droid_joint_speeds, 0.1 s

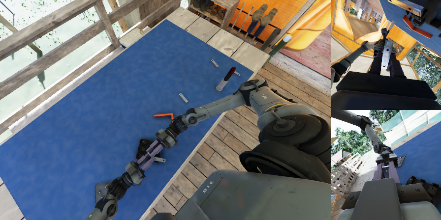R joints 22 51 -79 105 -8 36 46, 278 -13 186, 0 100 0, 94 0 -35, 19. L joints 42 45 -114 98 22 38 58, 266 7 153, 0 -100 1, 94 0 -34, 25. Torso joints 518. Base. Head -43 69. Camera 201 -38 865, 26 -25 -93, -69 -73 0

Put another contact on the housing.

[0.00, 0.00, 0.00, 0.00, 0.00, 0.00, 0.00, 0.91, 0.00, 0.00, 0.00, 0.00, 0.00, 0.00, 0.00, 0.95, 0.000, 0.000, 0.000, 0.00, 0.00, 0.00]
